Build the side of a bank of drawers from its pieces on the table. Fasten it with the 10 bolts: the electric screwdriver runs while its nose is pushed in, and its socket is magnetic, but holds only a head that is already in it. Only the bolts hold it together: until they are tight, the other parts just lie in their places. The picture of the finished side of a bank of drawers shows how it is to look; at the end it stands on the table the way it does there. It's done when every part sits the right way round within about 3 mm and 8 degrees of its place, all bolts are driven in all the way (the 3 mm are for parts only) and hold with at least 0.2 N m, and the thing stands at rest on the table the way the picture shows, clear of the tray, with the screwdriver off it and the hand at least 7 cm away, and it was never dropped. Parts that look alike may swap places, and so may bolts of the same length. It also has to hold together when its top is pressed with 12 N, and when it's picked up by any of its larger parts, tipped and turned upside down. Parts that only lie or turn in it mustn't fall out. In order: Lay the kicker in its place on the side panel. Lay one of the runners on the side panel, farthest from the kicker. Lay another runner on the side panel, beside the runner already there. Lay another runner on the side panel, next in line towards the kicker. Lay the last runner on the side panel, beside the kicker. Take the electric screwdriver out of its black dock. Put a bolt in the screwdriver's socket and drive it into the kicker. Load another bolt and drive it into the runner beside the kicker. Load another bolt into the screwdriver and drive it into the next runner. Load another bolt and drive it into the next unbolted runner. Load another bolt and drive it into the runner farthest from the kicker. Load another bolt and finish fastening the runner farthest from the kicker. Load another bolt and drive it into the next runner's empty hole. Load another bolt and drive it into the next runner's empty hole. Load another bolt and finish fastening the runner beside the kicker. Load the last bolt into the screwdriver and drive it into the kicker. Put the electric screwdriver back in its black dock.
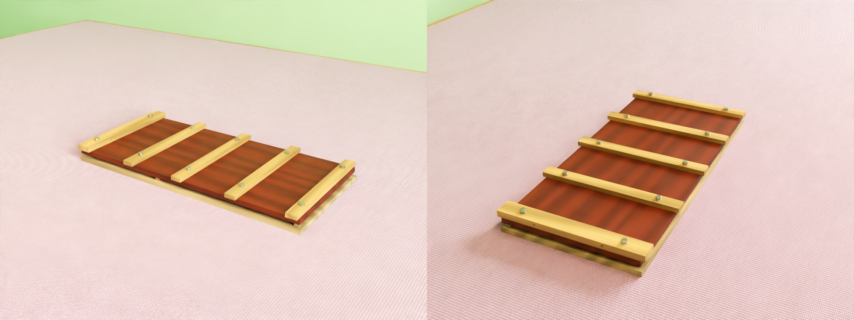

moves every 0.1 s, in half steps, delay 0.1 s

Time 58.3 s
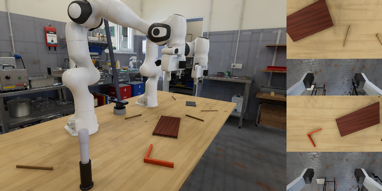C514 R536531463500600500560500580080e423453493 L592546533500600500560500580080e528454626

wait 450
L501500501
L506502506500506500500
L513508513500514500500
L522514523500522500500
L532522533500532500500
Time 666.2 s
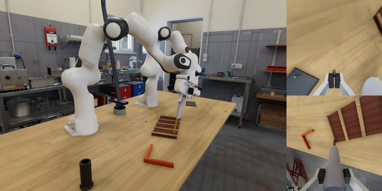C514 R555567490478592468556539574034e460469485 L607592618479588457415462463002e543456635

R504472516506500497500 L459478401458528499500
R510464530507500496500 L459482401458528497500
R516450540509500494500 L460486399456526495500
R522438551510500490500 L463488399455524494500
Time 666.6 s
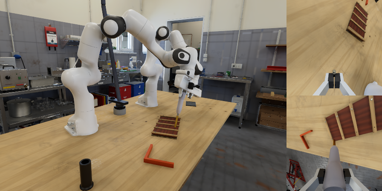C514 R556560495482595473557532575034e457467487 L598588597469573439410457495002e541456634

R523436558513500490500 L464490401455522491500
R527438568513500490500 L462494401453520490500
R532448573513500490500 L460496399453518490500
R532462578513500490500 L463498402452516488500
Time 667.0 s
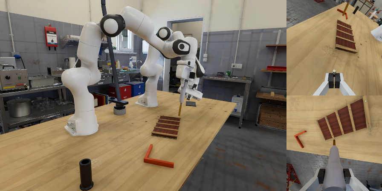C514 R562547508489598482559521578034e455465489 L589586575462552424409467523002e545458627

R533466582514500489500 L464500403452514488500
R533468585514500489500 L466506408455510488500
R534468584513498490500 L466508410458508488500
R532468575511498492500 L468508419465506490500e523534444
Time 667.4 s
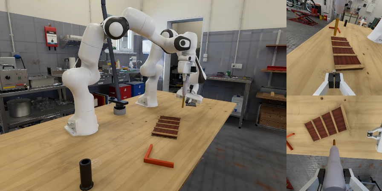C514 R569540525496600492560509579034e458467492 L581586555457529415410486541002e552463616

R525472563511500492500 L473506429473504493500
R516480543509500494500 L477504442480502494500
R511490526504500496500 L479504456486500497500
R506496511 L486502472
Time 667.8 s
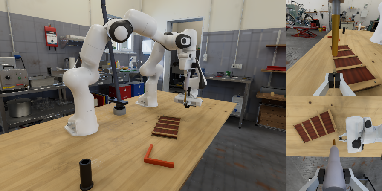C514 R574535537501600498560501580034e462470494 L576587541455516412411499545002e555469607

R501496504501500499500 L492500486497500500500
R500498500
L499500499
hold
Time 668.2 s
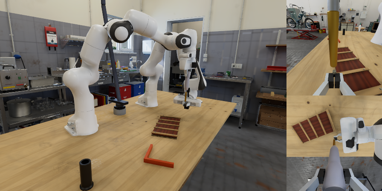C514 R574535538502600499560500580034e462470494 L574587538455514412411500545002e555470605

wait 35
R500500500
R500502500
R501506501
R500512503
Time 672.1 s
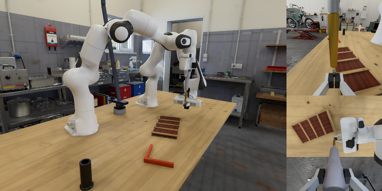C514 R574535538502600499560500580034e462470494 L574587538455514412411500545002e555470605

R500514503
R500512500
R500508500
R499504499
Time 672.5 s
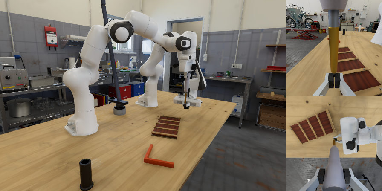C514 R574538539502600499560500580034e463471494 L574587538455514412411500545002e555470605

R499502499500488500500
R500500497500456500500
R500500500500428500500e506506483
R500500500500418500500 L500498500
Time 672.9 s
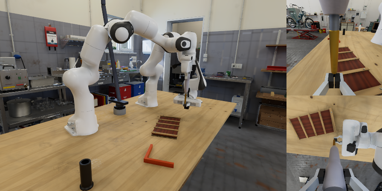C514 R574539538502600500541499591034e463471494 L574587538455514412411500545002e555470605

R501500501500418500500
R501500501500418500500
R500500500500418500500
R499498501500418500500
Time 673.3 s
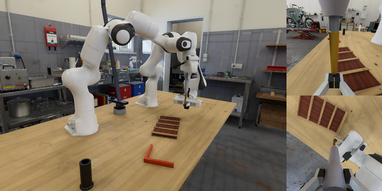C514 R574539539501600500479500598034e464472490 L574587538455514412411500545001e555470605

R500498500500444500500
R500498500500510500500
R500498500500564500500
R500498500500582500500
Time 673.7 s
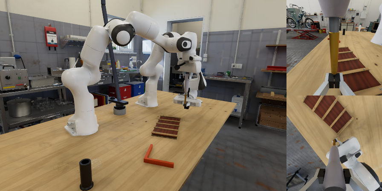C514 R574539538501600501463500593034e465473489 L574587538455514412411500545001e555469605

R500498500500580500500
R499498499500580500500
R499498499500580500500e499498507
R500498500499580501500
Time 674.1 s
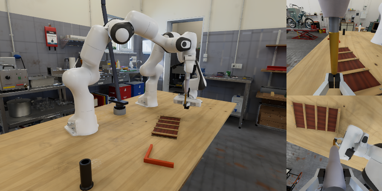C514 R574539538502600500524500597034e463471492 L574587538455514412411500545002e555470605

R501498499500568500500
R500500500500536500500
hold
R500500500500500500500
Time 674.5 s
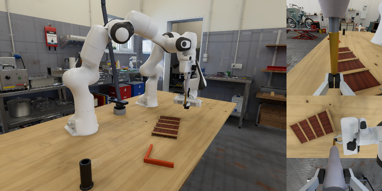C514 R574539538501600500559500580034e463471494 L574587538455514412411500545002e555470605

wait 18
L500500500500500500514
L500500500500500500512
hold
hold
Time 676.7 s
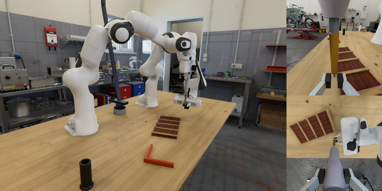C514 R574539538501600499559500581034e463471494 L574587538455514412411500545016e555470605

R500498500500502500500
hold
hold
hold
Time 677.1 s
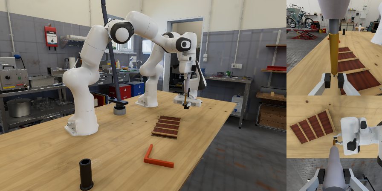C514 R574539538501600499560500580034e463471494 L574587538455514412411500545014e555470605

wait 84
L501500501
R499498499 L503500506
R494498491 L507498513
R489500480 L512496524501500496500
R482504464 L517494537503500492500
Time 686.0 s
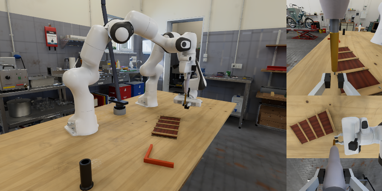C514 R574539538501600499560500580034e463471493 L575587540455514412411500545014e555469605

R472508446 L523492553504502484500
R463510430 L530490565507506479500
R456514417 L536490577510508470500
R450516409 L539492585512508463500
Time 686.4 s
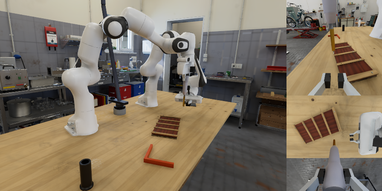C514 R568541527502600500560499580034e455465491 L579585550456521413412508547014e554466612

R447518403 L543496592515510458500
R449518405 L544500597516514456500
R452520410 L547500597519518456500
R457522422 L547500597519518456500
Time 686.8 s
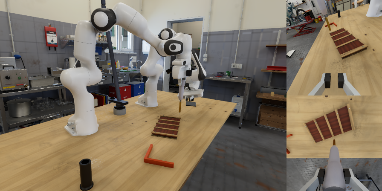C514 R557546507502600500560499580034e443459491 L588585570459542419421528555014e549460622

R465530436 L546504598519520456500
R475538454 L543510598520522458497
R486542474 L544514600520524461507
R496540490 L544514600522526462500
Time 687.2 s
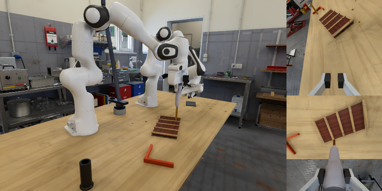C514 R550552493501600500560499580034e438457491 L598585591465564432442542570014e544457631

R499530499 L543518601522526462500
R499518501 L543520601523528464500
R499508501 L541524602523530466500
L543526598524530468500
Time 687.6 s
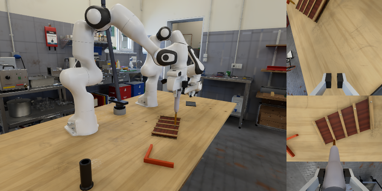C514 R549559492501600499560500580034e440458489 L607589612473581449469543585011e544456635

L543530595526532469503
L543532595527534471500
L541536594527534473495
L541538591529532475500e546522469
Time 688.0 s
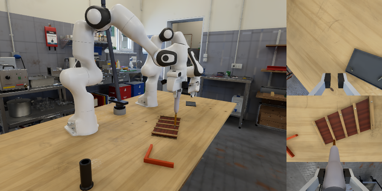C514 R549560492501600499560500580034e440458489 L616595633483594469500531595014e548458634

L539542585527532476500
L534544581526530481500
L527546568521524485500
L522542551517518489500
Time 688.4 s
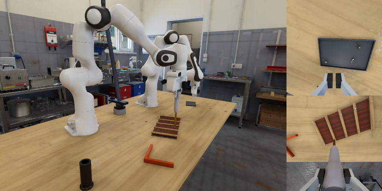C514 R549560492501600499560500580034e440458489 L624603651494599490527512596006e559464628

L515534533514512492500
L511528520509508494500
L506520509
L501512504501502499500
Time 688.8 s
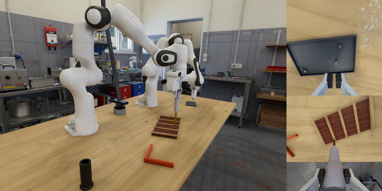C514 R549560492501600499560500580034e440458489 L628611659499600499537501593006e568470626

L501504499
hold
hold
hold
hold
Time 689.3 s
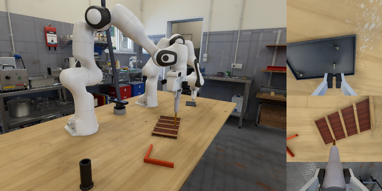C514 R549560492501600499560500580034e440458489 L628612660500600500538500593006e569471626

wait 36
R501504501 L500506500500502500500
R501512501 L500512500500504500500
R499518501 L499516501500506500500
R497516500 L500514500
R500514500 L499512501500502500500
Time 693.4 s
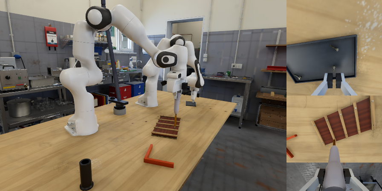C514 R549562492501600499560500580034e441458489 L628614660500600500540500591006e571472626

R500510500 L499510499
R499508499
R500508500 L500504500
R501508499 L500504500
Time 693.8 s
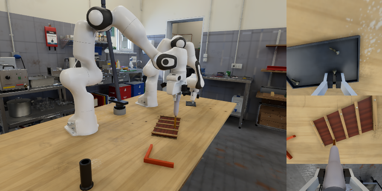C514 R549565492501600499560500580034e442459488 L628617659500600500541500591006e572473627

R503506500
L500502500
R500502500
hold
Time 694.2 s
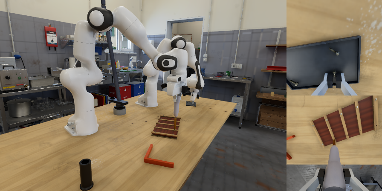C514 R549566492501600499560500580034e443460487 L628617660500600500541500591006e573474627

L501500499500500500494
hold
L500500500
hold
hold
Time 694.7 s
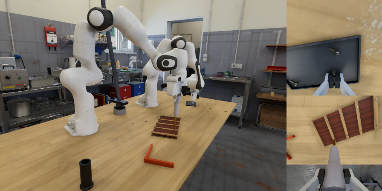C514 R549566492501600499560500580034e443459487 L628617659500600500541500591002e573474627

hold
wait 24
R500504500
R497508500
R497512500
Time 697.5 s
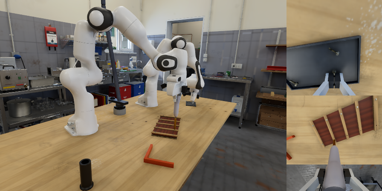C514 R549566492501600499560500580034e443459487 L628617660500600500541500591002e573474627

R497514500
R499514499
hold
R497512500
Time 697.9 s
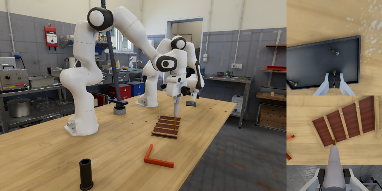C514 R549567492501600499560500580034e444460487 L628617660500600500541500591002e573474627

hold
hold
hold
R497512500
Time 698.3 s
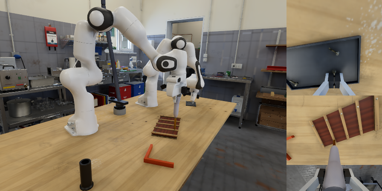C514 R549567492501600499560500580034e444460487 L628617660500600500541500591002e573474627

hold
hold
R497512503
hold
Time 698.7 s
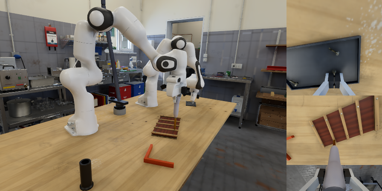C514 R549567492501600499560500580034e444460487 L628617660500600500541500591002e573474627

R497512500
hold
hold
hold
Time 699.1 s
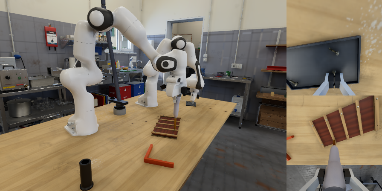C514 R549567492501600499560500580034e444460487 L628617660500600500541500591002e573474627

R497512500
hold
hold
hold
